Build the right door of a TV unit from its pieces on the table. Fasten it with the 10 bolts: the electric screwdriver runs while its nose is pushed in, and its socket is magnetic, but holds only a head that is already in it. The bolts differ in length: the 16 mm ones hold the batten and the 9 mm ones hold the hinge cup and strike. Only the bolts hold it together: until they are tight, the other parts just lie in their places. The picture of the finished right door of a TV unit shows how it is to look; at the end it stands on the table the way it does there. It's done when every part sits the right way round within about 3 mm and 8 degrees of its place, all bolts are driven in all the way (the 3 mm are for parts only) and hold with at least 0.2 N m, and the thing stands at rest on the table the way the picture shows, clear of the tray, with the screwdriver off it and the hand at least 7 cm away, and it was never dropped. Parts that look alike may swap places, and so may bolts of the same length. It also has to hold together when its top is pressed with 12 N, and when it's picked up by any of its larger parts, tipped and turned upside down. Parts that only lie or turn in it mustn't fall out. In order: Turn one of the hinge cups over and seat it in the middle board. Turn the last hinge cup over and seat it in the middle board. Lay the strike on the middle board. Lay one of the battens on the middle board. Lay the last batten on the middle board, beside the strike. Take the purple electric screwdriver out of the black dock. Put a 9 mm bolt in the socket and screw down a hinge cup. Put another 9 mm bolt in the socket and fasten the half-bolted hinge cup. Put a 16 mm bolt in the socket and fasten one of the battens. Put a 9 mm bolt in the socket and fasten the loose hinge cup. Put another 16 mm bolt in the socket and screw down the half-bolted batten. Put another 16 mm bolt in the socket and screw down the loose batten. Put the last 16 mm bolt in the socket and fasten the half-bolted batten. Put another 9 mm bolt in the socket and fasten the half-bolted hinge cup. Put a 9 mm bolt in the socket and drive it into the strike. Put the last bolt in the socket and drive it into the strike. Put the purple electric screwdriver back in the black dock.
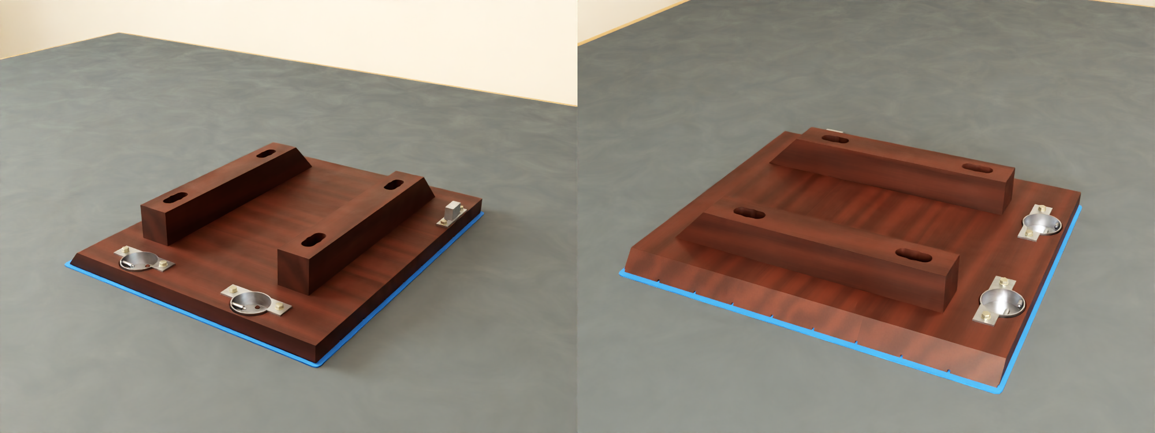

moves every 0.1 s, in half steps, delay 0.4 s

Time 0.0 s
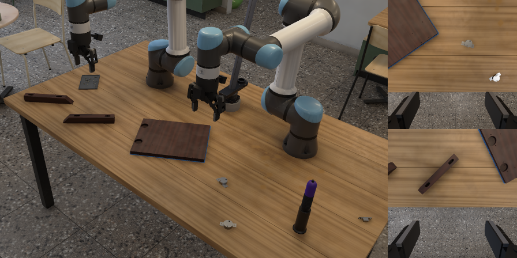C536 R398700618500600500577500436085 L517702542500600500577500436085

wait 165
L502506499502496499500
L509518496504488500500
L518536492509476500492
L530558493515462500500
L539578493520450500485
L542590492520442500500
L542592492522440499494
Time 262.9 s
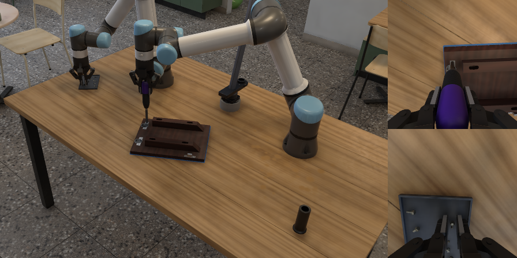C536 R367774715500600500401500486011 L456733631500600498599500484031

R501498502
R501494506
R499486512
R497484512
R497488512
R498496510
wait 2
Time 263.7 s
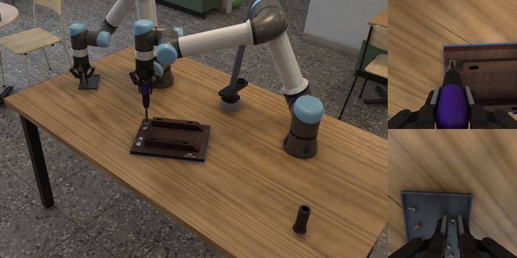C536 R367773716499600500401499486011 L456733631500600498599500484031

hold
hold
hold
hold
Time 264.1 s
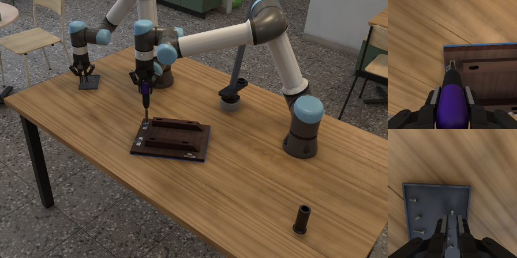C536 R367771718500600500401500486011 L456733631500600498599500484031

hold
hold
hold
hold
hold
hold
hold
hold
hold
hold
L502512499
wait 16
R500500500500502500503
R499502503500506500500
R500506504500510500494
R502508504500510500500
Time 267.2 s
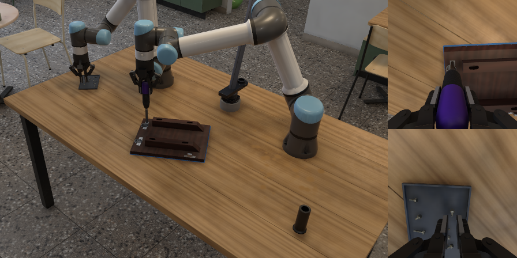C536 R367771718500600500401500486011 L456733631500600498599500483031

R501510502500508500500
R500508500
R499508498
R500506500
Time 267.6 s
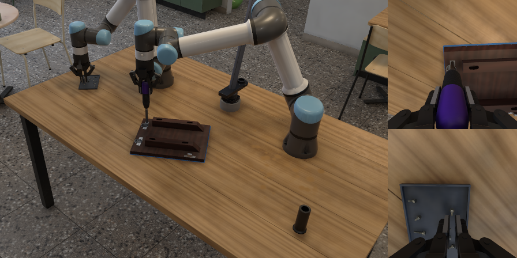C536 R367772719500600500400500491008 L456733631500600498599500483031

R500506500
R500504500
R500504500
hold
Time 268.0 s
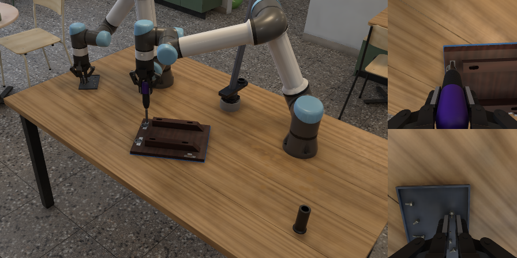C536 R367774719500600500400500494008 L456733631500600498599500483031

R501502502500500500495
hold
hold
hold
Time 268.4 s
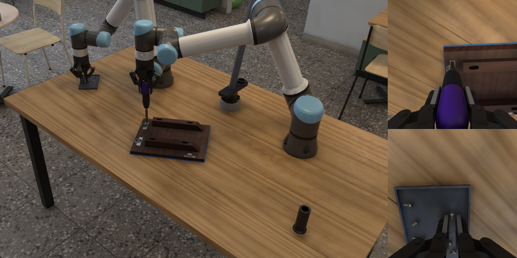C536 R367774719500600500400500493008 L456733631500600498599500483031

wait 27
R500500500
R500496500 L500506500
R502490495499496498500 L500498500
R508482483497490497500 L500484500
R516478464492480493500 L500468500
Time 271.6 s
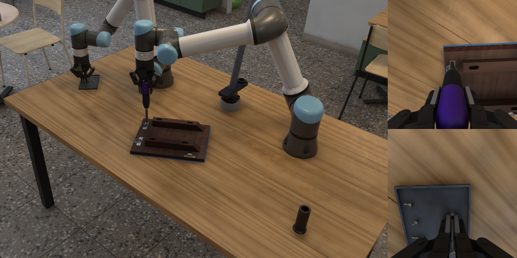C536 R367774719500600500400500493002 L456733631500600498599500483031

R526476442488468488500 L498446501499500503500
R535476427484458485500 L492440506502500508500
R541478417481450482500 L483452515504500518500
R542480415480448481500 L470472525504500529500
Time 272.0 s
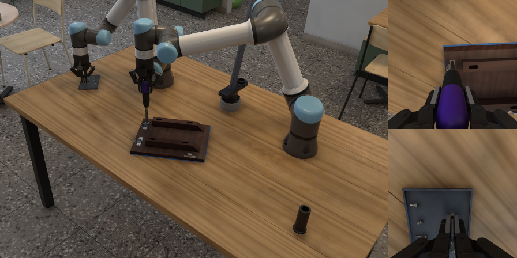C536 R368772716501600498401501488002 L456731631500600498599500483031

R545484411477448480500 L459488534505500540500
R543486412477448480500 L452500540508500547500
R544482409478448481500 L447506542510500550500
R545480407478446481500 L447506542509500553500
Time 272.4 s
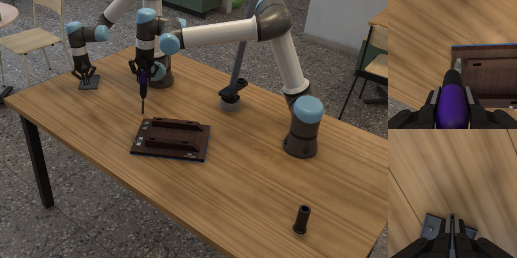C536 R376767700515598489411508456002 L453721633490600500598510484031

R544484409479448479500 L452506535507500549500
R545484411479448479500 L461504529506502541500
R545484416480450481500 L471504522505502531500
R542480428481458482500 L483502515505500520500
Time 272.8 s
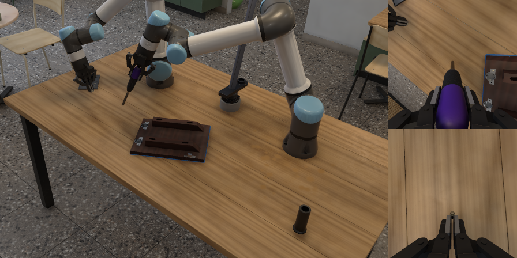C536 R385763681533593485436510424002 L443721642458590506589543485031

R541476440484468485500
R534476458490478492500
R523484478496490495500 L500498500
R512490492
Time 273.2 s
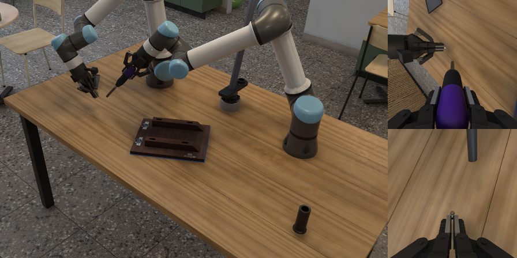C536 R393760664548587488466506406002 L435722647437577509576564487031

hold
L500500500
R500500500499500498500
hold
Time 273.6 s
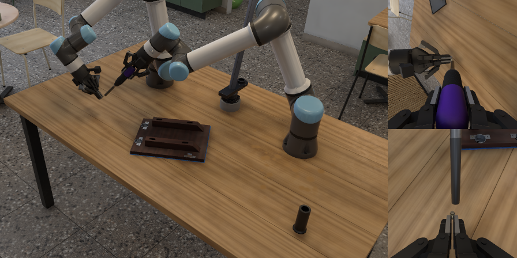C536 R400755655556582491483500401002 L434722648434575510574567488031

hold
hold
hold
hold
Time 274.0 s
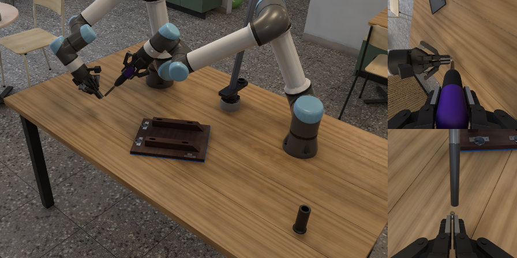C536 R400755655557582490483500401002 L434722648434575510574567488031

hold
hold
hold
hold
L500498500
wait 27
R502500499
R505500496
R510498493
R508496494
R505496497
R504496500
R503496501
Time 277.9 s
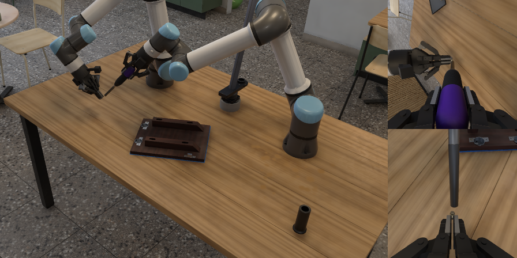C536 R401755654557582490483500401002 L434722648434575510574567488031

R502496499
R502498499
R502498499
R503498501
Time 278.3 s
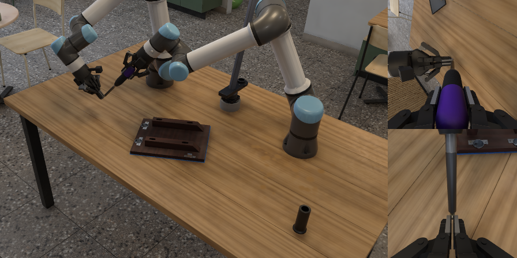C536 R402754653557582490483500401002 L434722648434575510574567488031

R502498499
hold
hold
hold
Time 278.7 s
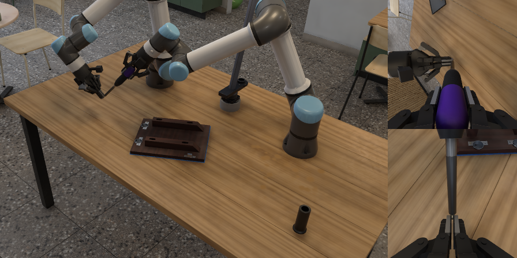C536 R403754653557582490483500401002 L434722648434575510574567488031

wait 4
R502498499
R501496497
hold
hold
R503498501
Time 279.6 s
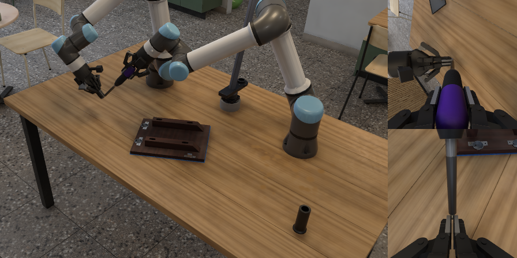C536 R403754653557582490483500401002 L435722648434575510574567488031

R503498503 L498502501498504501500
L498502501478526506500
L498502501456550509500
L496502502445562510500
L496502502441566510500
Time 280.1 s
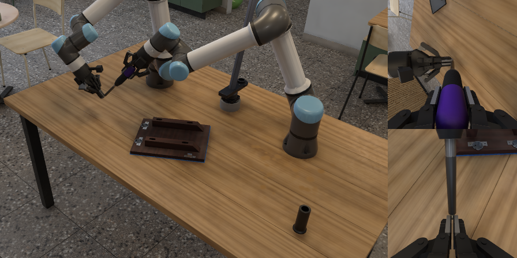C536 R403753653556582490483500401002 L435722648434575510574567488031

L496502502441566510500
L498502501442564509500
L497502499441566510500
L497502499445562510500
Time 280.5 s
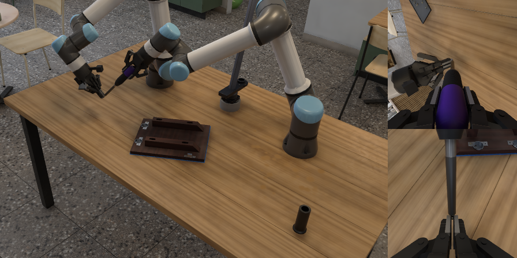C536 R403753653556582490483500401002 L435722648434574510561561450031

L497502499482520504500
L497502499519476498500
L497502499525470497500
hold
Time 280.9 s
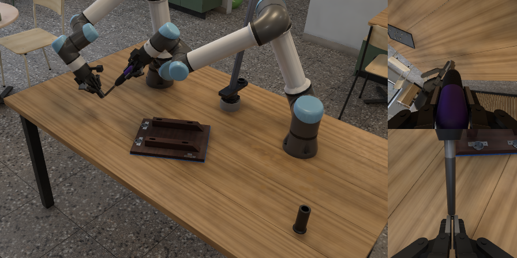C536 R403753653556582490483500401002 L435722649434575511520531407031

hold
R502502499
hold
hold
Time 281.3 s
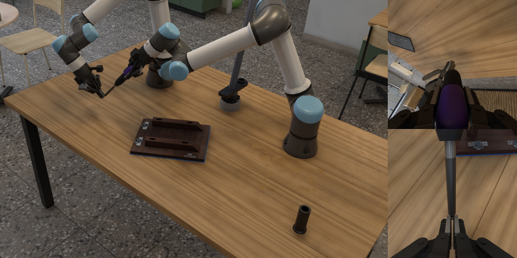C536 R403753653556582490483500401002 L434722648434575510522532408031

R501498502500500500507
hold
R500500500
hold
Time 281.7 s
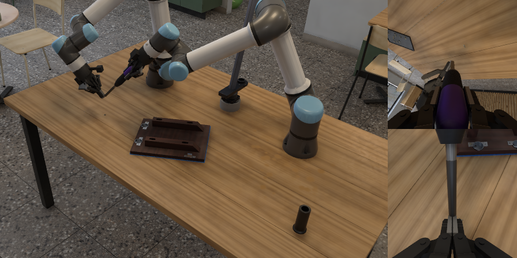C536 R403753653557582490483500401000 L434722648434575510523533408031

hold
hold
R497502499
R491508500
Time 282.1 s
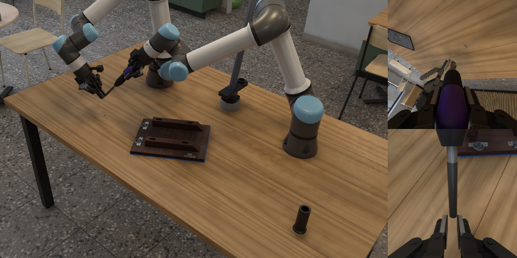C536 R404753653557582490483500401013 L434723648434574510523533408031

R487512501
R487510501
R489508501
R494506501
R498502501
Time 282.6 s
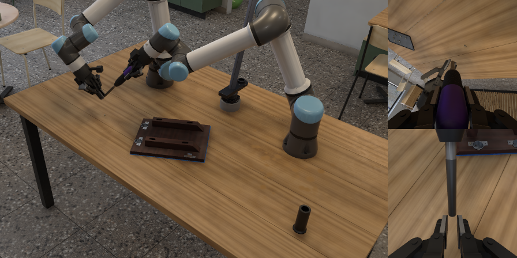C536 R403754653557582490483500401013 L434722648434574510523533408031

hold
hold
hold
hold
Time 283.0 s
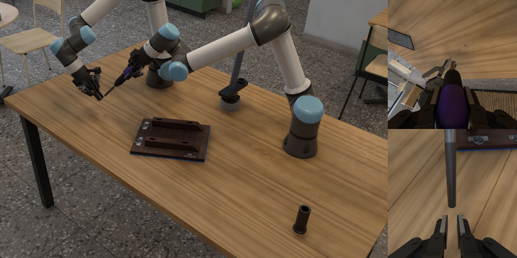C536 R401756654557582490483500401013 L434722648434574510523533408031

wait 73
R500500500499496503500 L503496501503498501500
R501504497496488506500 L511490499509490500500
R504508494494476511503 L521484497517482499500
R505514491490462518503 L531476495525472497500
R506518489487450524494 L541470492533462496500
R508522488486444526500 L547464492539458493500
R508524488487442528500 L550464490541456492500
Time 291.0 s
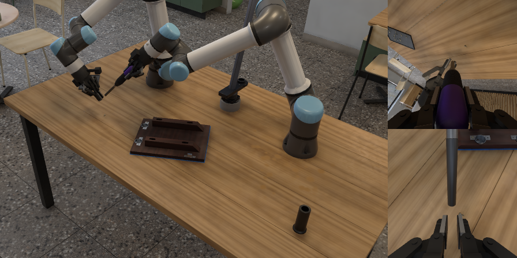C536 R401756653555583491487498401013 L435722648434574510526536410031

R506524489486440531500 L553462491541454494500
R505524487486440531500 L553462491541454494500
R507522486486440531500 L549464491539456493500
R509522485485442529503 L539470493532464494500
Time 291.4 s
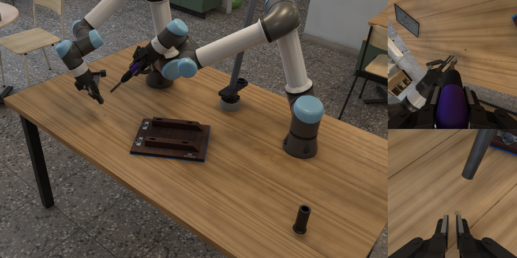C536 R402760651543590501523491403011 L443716647433574510548554431031

R507520486486444526500 L529476496522474496500
R506516489487450524494 L521484497514482498500
R505510491490464518500
R504508494494478511500
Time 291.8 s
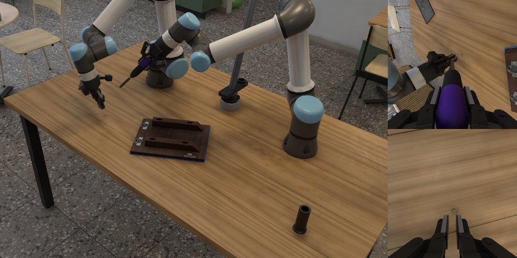C536 R403765648520598506564491424011 L455708645433574510568566469031

R502504499496490506500
hold
R500500500
hold
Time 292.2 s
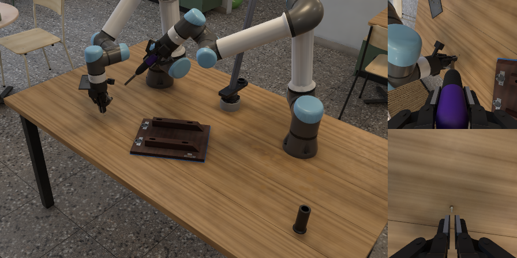C536 R404769646503600501588498453007 L459705644433574510573567488031

hold
hold
hold
hold
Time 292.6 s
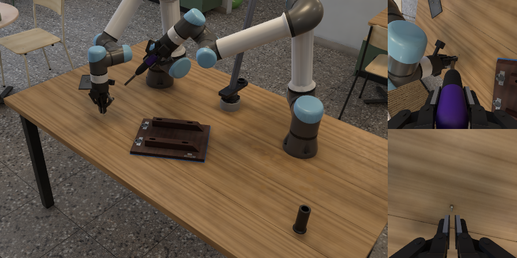C536 R404769645500600499590500457007 L459705644434574510573567487031

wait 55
R499502498500502500500
R497506499500504500500
R498508501500504500500
R500510500500504500500
R500510500500504500500
R498510501500504500500
R498510501500504500500
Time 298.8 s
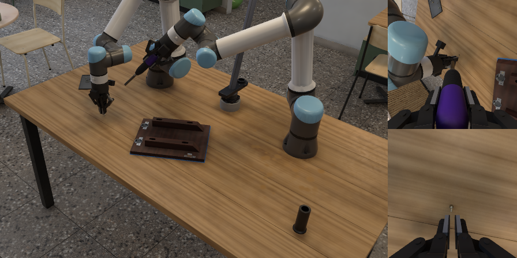C536 R404770645500600500589500455007 L459705644434574510573567487031

R500510500
R500508500501502502500
R500508500
R500508500
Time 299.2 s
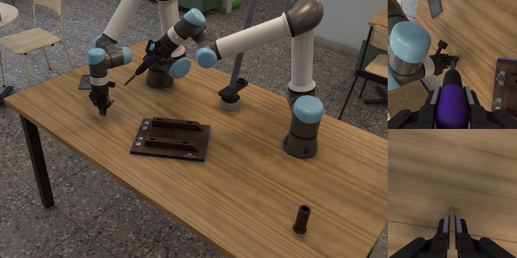C536 R404772645500600500588500452007 L459705644434574510573567487031

hold
R500504500
R500504500
R500504500
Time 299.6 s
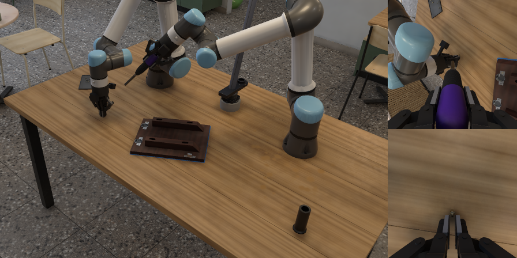C536 R404774645499600500587501451007 L459705644434574510573567487031

R500504500
R501504502
R500500500
hold
